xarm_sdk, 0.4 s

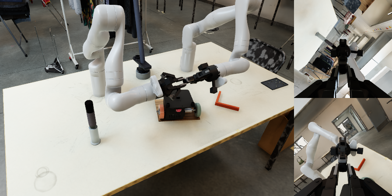R 520 -85 259, 1 100 0, 78 0 -63, 18. L 520 -33 260, -1 -100 0, 63 -1 78, 17. Camera 1190 -627 787, -71 39 -59, 48 88 1
right.set_servo_cartesian([520.0, -84.8, 259.2, -90.1, -51.3, -0.2])
right.set_gripper_position(184)
left.set_servo_cartesian([519.9, -32.5, 260.2, 90.2, 38.7, -0.4])
left.set_gripper_position(170)

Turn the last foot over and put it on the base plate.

right.set_gripper_position(385)
left.set_servo_cartesian([520.1, -32.3, 260.4, 90.1, 38.7, -0.4])
left.set_gripper_position(0)
